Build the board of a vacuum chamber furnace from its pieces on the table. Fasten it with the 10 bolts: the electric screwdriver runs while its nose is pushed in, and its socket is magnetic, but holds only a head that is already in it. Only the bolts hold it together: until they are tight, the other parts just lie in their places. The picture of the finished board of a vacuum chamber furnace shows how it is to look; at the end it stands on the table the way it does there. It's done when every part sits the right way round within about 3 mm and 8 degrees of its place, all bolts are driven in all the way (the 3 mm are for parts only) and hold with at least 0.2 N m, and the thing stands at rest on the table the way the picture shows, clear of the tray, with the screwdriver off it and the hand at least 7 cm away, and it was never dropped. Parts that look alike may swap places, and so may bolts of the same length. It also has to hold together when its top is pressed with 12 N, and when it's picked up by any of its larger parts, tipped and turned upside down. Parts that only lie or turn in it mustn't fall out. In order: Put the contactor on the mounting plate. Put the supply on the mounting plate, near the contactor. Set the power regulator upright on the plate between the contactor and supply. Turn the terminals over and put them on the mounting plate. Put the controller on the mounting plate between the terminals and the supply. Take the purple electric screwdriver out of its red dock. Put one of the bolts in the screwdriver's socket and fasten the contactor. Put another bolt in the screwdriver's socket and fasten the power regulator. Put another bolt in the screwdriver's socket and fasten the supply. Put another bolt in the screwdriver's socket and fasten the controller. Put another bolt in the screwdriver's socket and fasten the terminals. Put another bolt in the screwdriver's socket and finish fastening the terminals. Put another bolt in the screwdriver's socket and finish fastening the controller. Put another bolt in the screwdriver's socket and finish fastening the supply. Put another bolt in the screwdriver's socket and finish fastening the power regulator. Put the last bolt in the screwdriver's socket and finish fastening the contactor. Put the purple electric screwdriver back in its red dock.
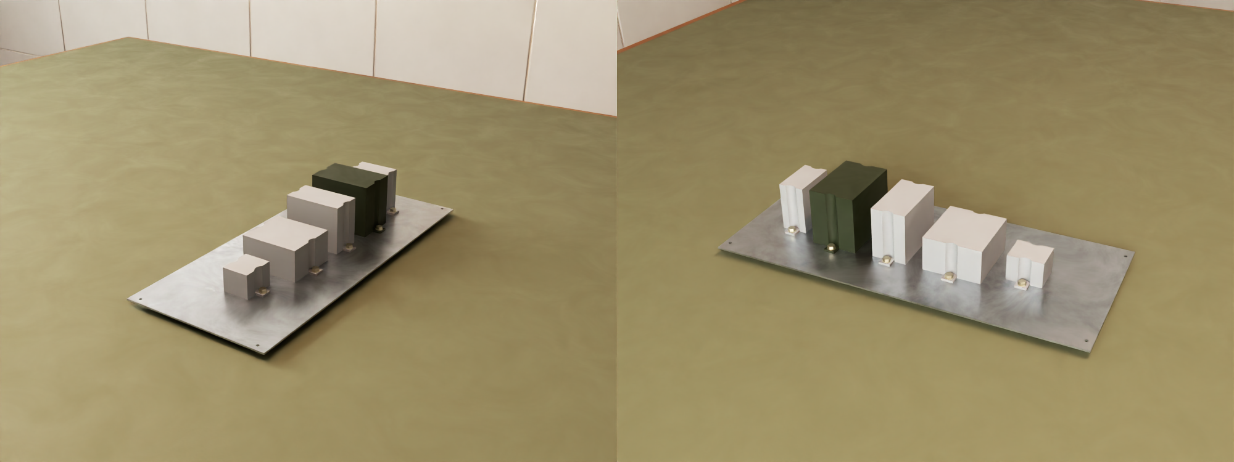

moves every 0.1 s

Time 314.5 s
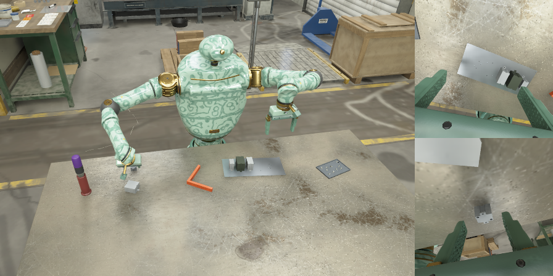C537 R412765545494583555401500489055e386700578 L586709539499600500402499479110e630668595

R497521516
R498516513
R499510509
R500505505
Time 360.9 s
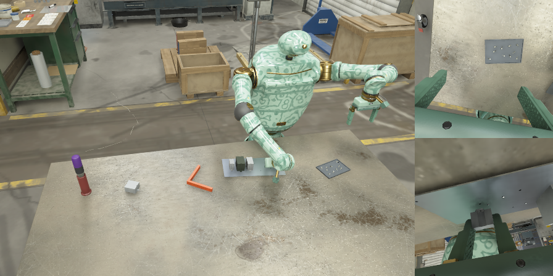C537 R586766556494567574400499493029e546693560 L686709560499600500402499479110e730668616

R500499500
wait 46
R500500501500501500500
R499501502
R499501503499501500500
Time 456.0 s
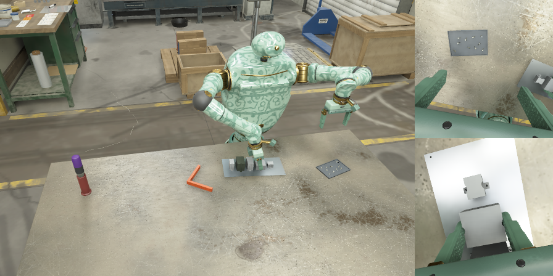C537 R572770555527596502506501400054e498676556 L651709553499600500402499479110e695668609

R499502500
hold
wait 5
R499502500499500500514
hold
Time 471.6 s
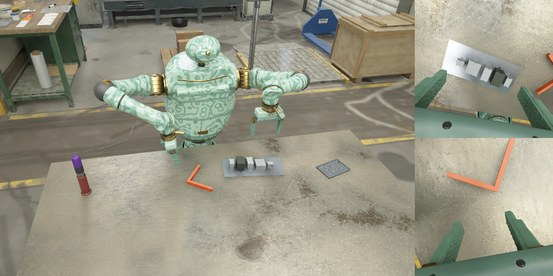C537 R468742533523597501511498401065e393663555 L570709536499600500402499479110e614668591

R446483489499496504500
R446485489499496504500e465513529
R447486489499495504500
R447487488499496504500e474516526
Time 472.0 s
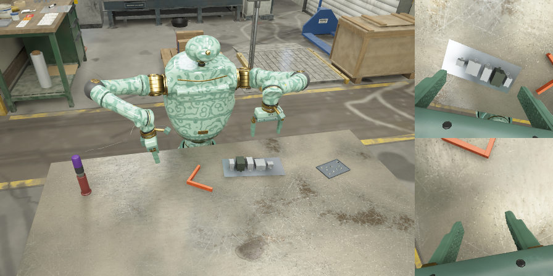C537 R444735528519598501519497402065e377669567 L570709535499600500402499479110e614668591

R446487487499496504500
R446488487500496504500
R447487487500496505500e486512519
R450487488499496505500
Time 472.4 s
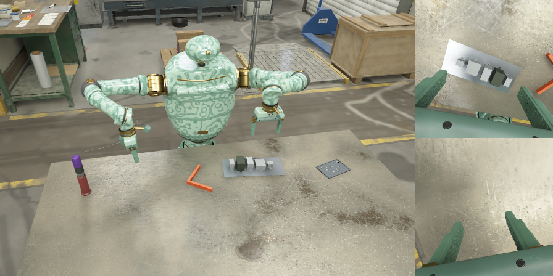C537 R421730523514599501524497403065e369675577 L569709536499600500402499479110e614668591

R450487488499496504500
R449486489499496504500
R446486491500496504500
R446485490500496504500
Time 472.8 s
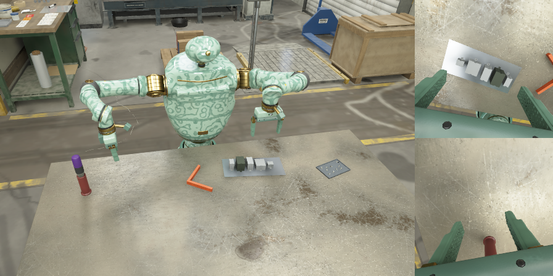C537 R400724518510600500530497405065e365678583 L569708536499600500402499479110e614668591

R447484488500496505500
R448483487499496505500
R448484486500496504500
R449486487500496504500
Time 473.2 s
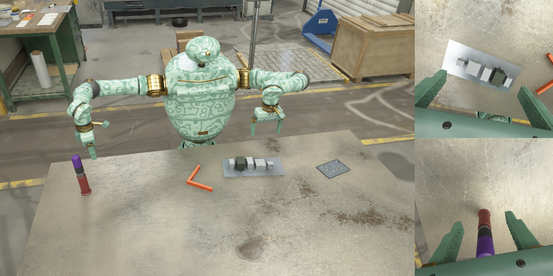C537 R378717513505600501536499407065e365677584 L569709536499600500402499479110e614668591

R450489490500496504500
R459490493499497504500
R471491495499498503500
R484494497
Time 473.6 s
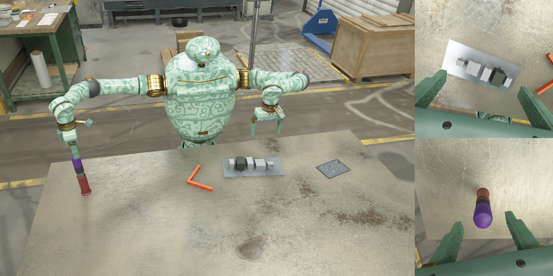C537 R363714510502600500540499408065e367674581 L569709536499600500402499479110e614668591

R494497499
hold
R500499501500500501500
hold
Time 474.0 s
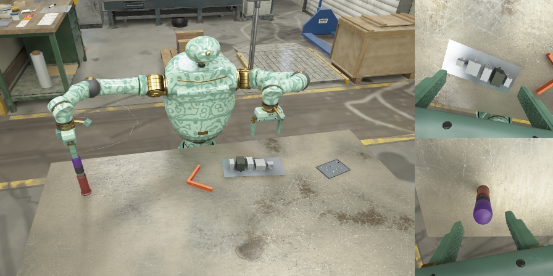C537 R362713510501600500540500408065e367674581 L569709536499600500402499479110e614668591

hold
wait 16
R500501500
R499506501
R499514501
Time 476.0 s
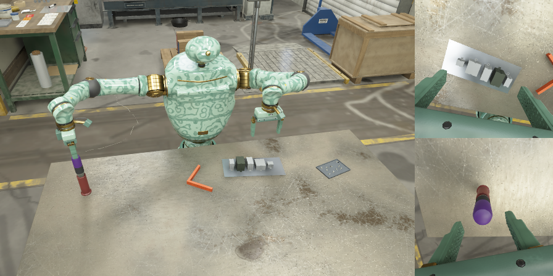C537 R362714510501600500540500408065e367674581 L569709536499600500402499479110e614668591

R499523501
R498530500
R497533501
R497532502
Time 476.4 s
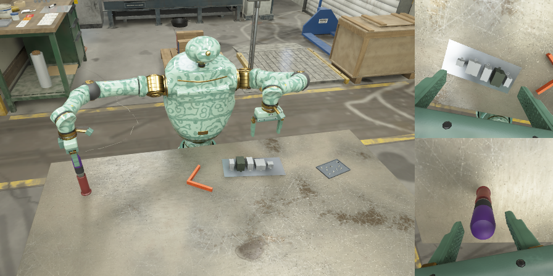C537 R362725510501600501540500408065e366679582 L569709535499600500402499479110e614668591

R499529502
R500524501
R501515500
R500508500
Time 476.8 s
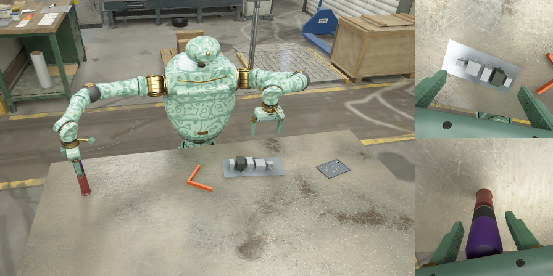C537 R361737510501600501540500408065e365682583 L569709535499600500402499479110e614668591

hold
hold
R500499500500500500460
R501499500500500500460
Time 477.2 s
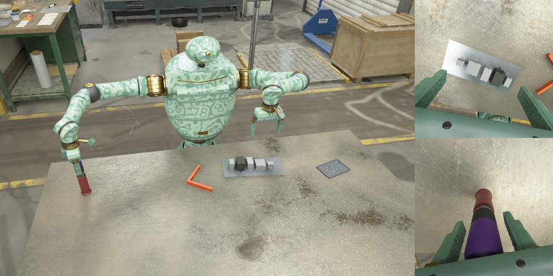C537 R361738510501600500540500408044e365682583 L569709535499600500402499479110e614668591

R501499501500500500477
hold
hold
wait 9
R500494501
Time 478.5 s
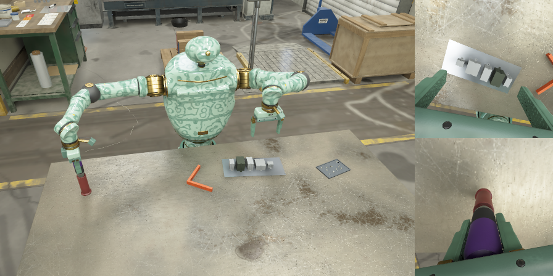C537 R361738510500600500540500408037e365682583 L569709535499600500402499479110e614668591

R500487501
R500474500
R500463500
R500456501
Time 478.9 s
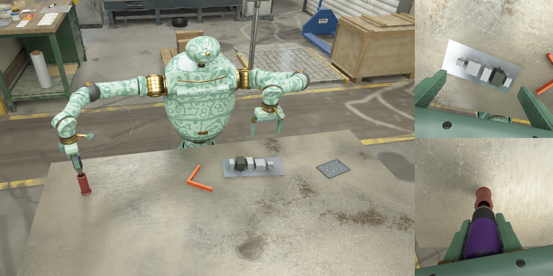C537 R361729510501600500540500408037e365680583 L569709535499600500402499479110e614668591

R499455502
R500456501
R502459500
R503467500
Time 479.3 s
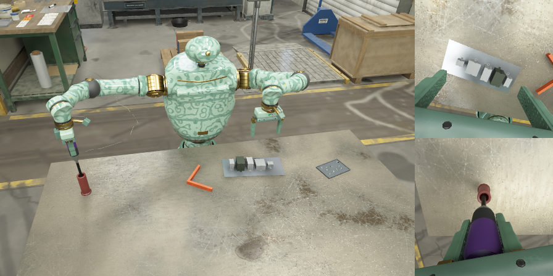C537 R361711511501600500540500408037e367674581 L569709535499600500402499479110e614668591

R502476500
R501487500
hold
hold
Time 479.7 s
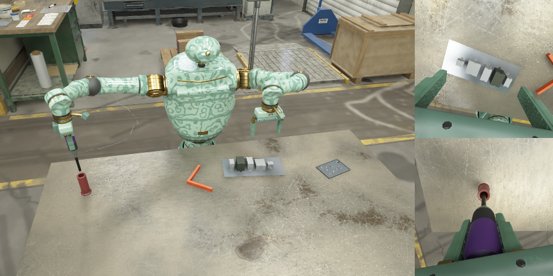C537 R362705510501600501540500408037e368671580 L569709535499600500402499479110e614668591

hold
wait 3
B500504500
B500513500
B500523500
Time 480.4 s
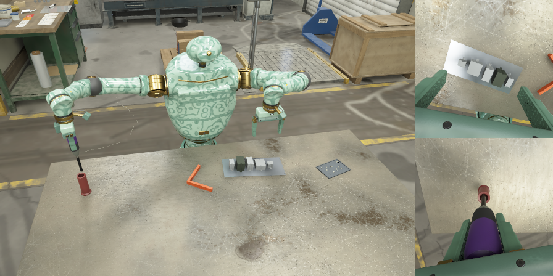C537 R363706511501600501540500408037e371671580 L571708536499600500402499479110e616668591

B499534500
B499543500
B499551499
B499558499
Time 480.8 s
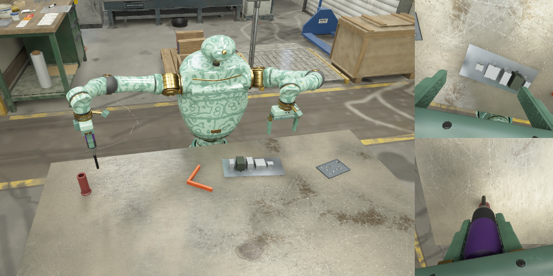C537 R383706515501600501540500408037e387671584 L591708540499600500402499479110e633668595

B499563500
B499565500
B499566500
B499566499
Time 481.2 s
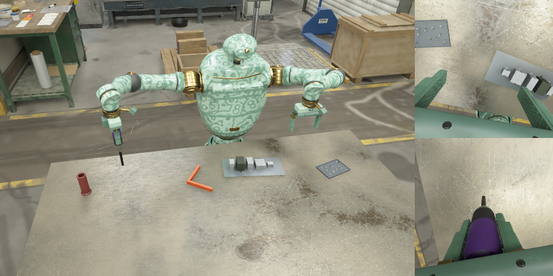C537 R410705521501600501540500408037e414671590 L618709546499600500402499479110e659668601

B499563499
B499559500
B499552500
B500544500
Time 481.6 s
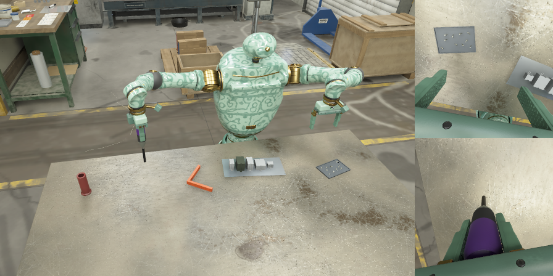C537 R434705526501600500540500408037e438671595 L641709551499600500402499480110e683668606

B500535500
B500525500
B500514500
hold
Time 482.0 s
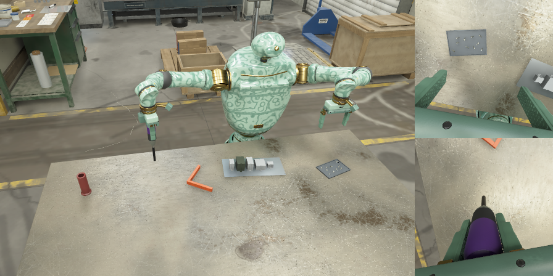C537 R442705528500600500540500408037e449671597 L650709553499600500402499480110e694668608

hold
hold
hold
hold
